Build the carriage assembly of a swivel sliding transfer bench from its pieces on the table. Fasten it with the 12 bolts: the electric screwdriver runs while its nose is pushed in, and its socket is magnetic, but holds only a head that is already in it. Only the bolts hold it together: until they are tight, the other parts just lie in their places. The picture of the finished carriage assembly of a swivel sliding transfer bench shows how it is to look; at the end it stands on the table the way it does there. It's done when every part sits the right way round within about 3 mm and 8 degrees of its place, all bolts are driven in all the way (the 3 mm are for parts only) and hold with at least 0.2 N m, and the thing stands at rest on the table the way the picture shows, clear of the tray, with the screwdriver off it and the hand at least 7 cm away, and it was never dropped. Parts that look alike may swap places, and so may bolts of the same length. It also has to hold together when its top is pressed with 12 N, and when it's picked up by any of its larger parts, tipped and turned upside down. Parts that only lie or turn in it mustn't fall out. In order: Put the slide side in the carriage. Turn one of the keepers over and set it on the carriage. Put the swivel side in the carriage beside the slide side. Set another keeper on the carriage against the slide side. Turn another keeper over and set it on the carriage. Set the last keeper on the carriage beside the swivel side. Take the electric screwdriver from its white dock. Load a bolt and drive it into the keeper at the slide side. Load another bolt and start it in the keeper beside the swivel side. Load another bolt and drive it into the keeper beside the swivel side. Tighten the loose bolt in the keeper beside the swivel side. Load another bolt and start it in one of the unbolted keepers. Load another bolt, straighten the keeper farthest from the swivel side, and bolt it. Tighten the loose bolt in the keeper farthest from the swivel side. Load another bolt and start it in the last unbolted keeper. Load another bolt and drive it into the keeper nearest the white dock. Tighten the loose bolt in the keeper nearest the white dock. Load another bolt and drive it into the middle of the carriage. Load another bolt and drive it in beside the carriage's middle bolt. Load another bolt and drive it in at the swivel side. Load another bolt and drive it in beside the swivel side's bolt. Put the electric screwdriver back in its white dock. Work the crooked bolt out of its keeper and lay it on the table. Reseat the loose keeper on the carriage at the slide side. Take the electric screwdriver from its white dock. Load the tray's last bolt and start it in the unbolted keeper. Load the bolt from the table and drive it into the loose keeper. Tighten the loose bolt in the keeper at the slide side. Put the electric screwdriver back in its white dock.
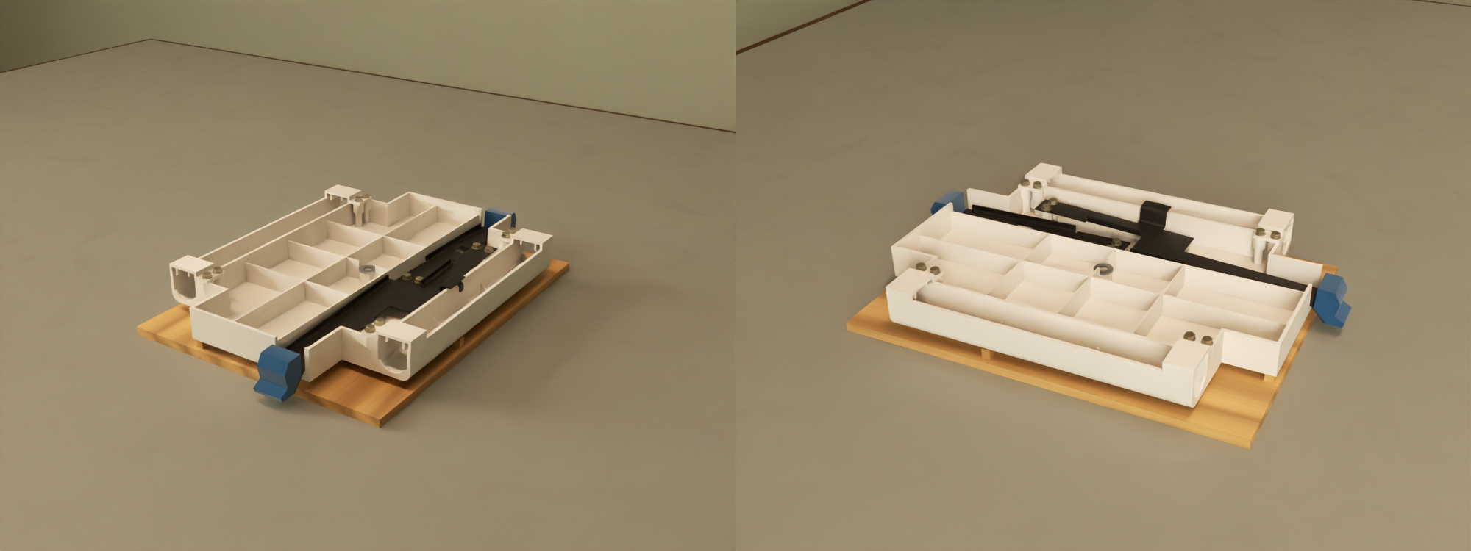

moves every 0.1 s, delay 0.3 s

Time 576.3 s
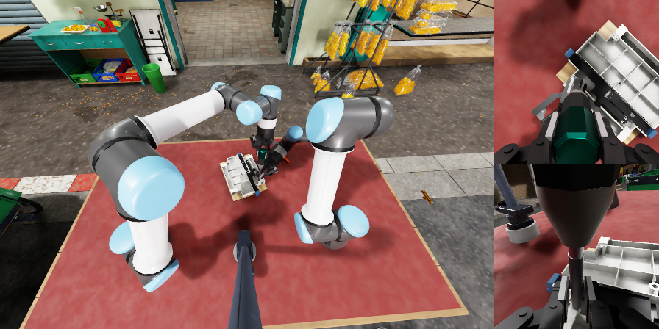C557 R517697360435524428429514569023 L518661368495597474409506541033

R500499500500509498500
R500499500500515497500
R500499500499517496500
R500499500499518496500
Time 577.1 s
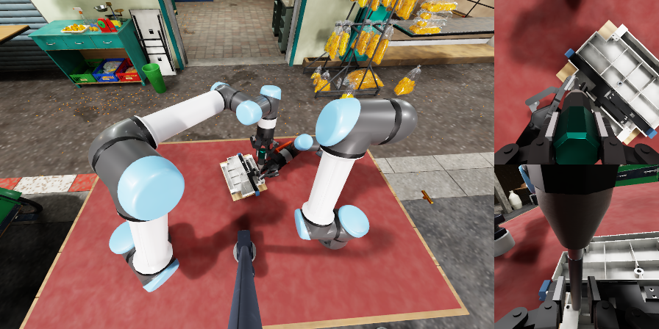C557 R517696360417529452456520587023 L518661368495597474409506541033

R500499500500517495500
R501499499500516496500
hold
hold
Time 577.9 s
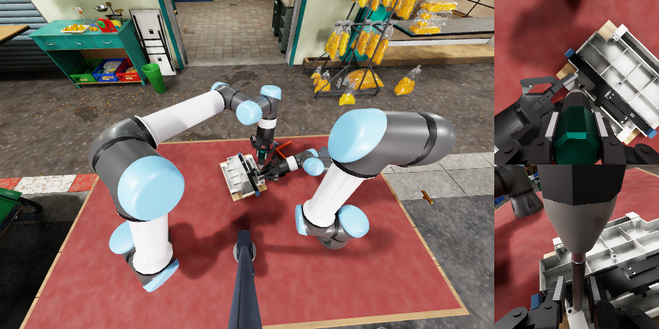C557 R517695360408536481489523597023 L518661368495597474409506541033

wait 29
R499500501500500500492
hold
R499500501500500500478
hold
hold
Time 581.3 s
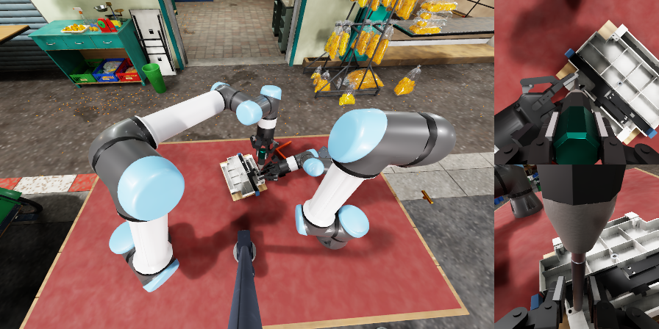C557 R517696360408536482489523597014 L518661368495597474409506541033

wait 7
R500502500
R500503500500499500500
R500504500501493501500
R500504500501486503500
R500503500501483504500
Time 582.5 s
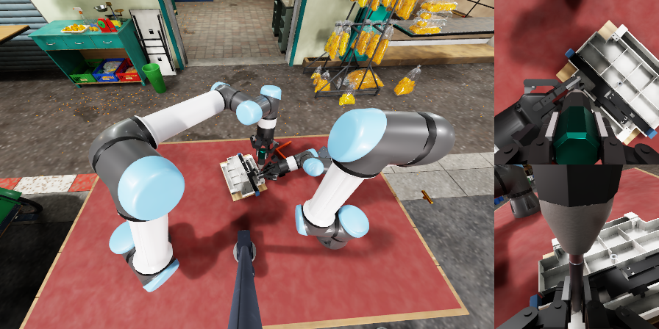C557 R517696360408535481489523597009 L518661368495596474409506541033

R500503500501483504500
R499503500501482503500
R499504500501483503500
R499504500501483504500
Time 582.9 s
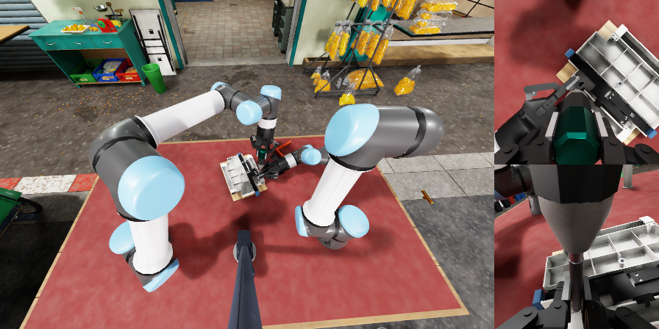C557 R517696360412531463469521593009 L518661368495596474409506541033

R499503500501483504500
R499503500501483504500
R499503500501483504500
R499503500501483504500
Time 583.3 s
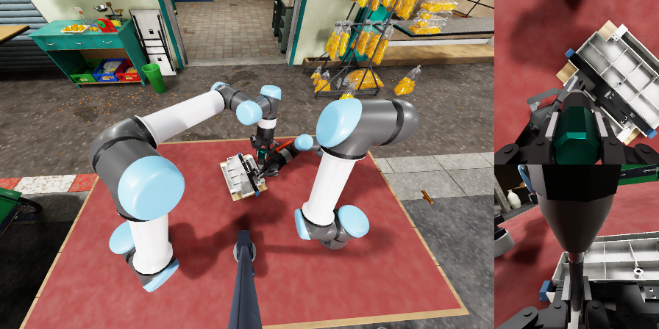C557 R517696360423527442445518581009 L518661368495596474409506541033

R499504500500483504500
R499503500500482504500
R498503500501482504500
R498503500501483504500
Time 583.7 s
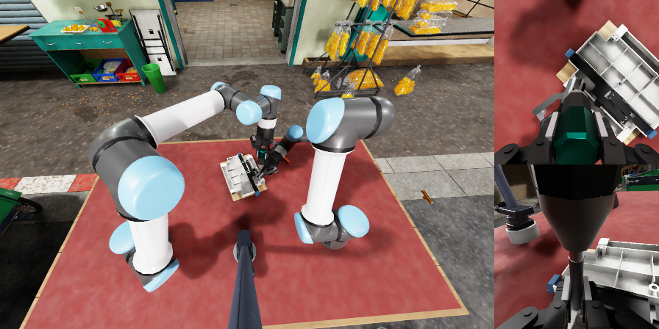C557 R517696360439524424424513564009 L518661368495596474409506541033

R498504500501483504500
R498504499501483504500
R498503499501484503500
R498503499500490502500
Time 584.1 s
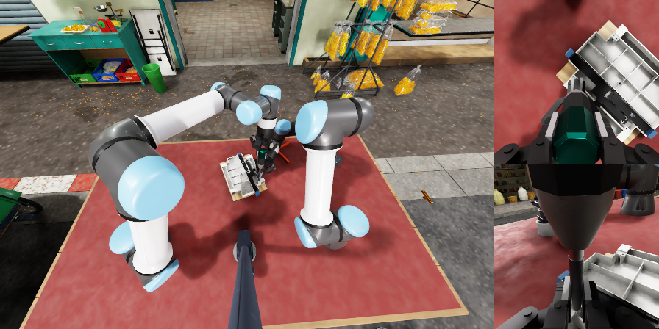C557 R517697360463521410408506539009 L518661368495596474409506541033

hold
hold
hold
hold
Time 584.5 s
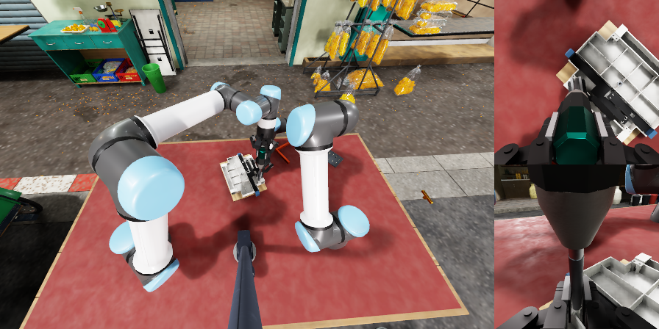C557 R517697360477520405403502524009 L518661368495596474409506541033

hold
R498502500
hold
R498501500
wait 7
R498501500500500500514
R498501500500500500507
R499501500
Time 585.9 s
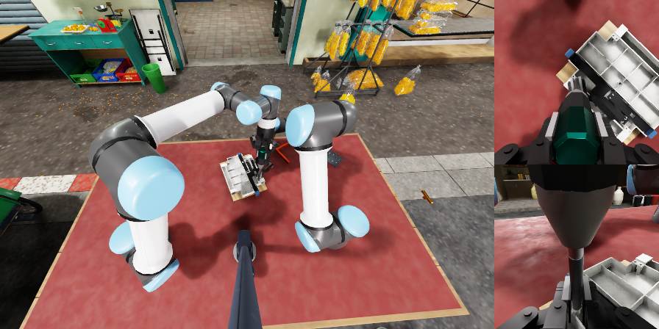C557 R517697360477520405403502524009 L518661368495596474409506541033

hold
hold
hold
hold
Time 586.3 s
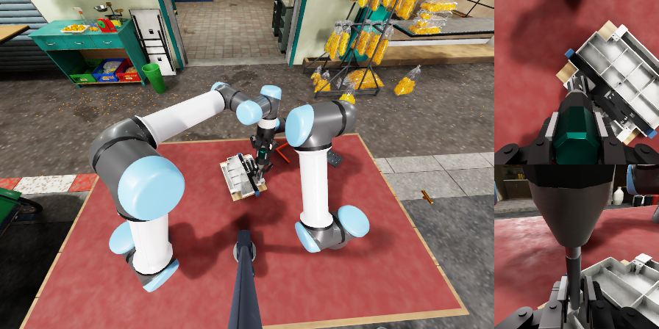C557 R516697360477520405403502524016 L518661368494596474409506541033

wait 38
R500500500500500500507
hold
hold
hold
hold
hold
hold
hold
R500500500500502499500
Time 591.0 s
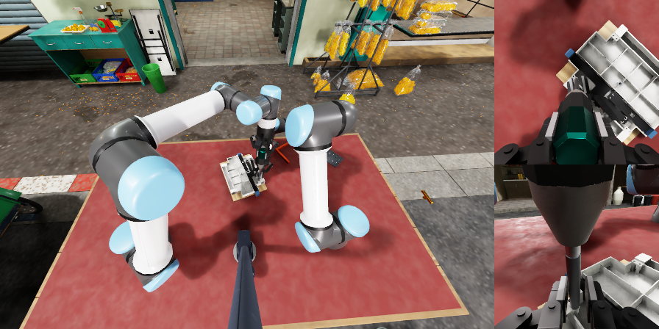C557 R516697360477520405403502524023 L518661368495596474409506541033

R500500500500507498500
R500499500500513497500
R501499500500517496500
R501499500500517496500
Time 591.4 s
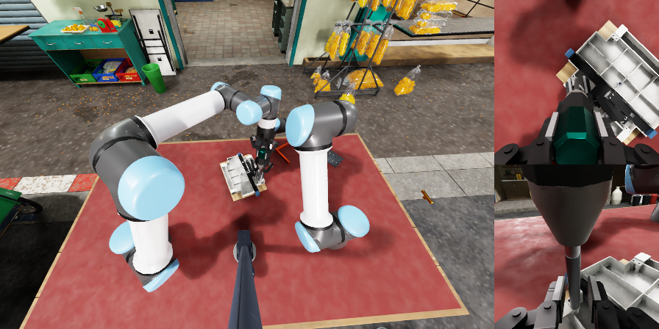C557 R516697360473521406404504529023 L518661368495596474409506541033

R500499500500517496500
R500500500500517496500
R500500500500517496500
R500499500500517496500
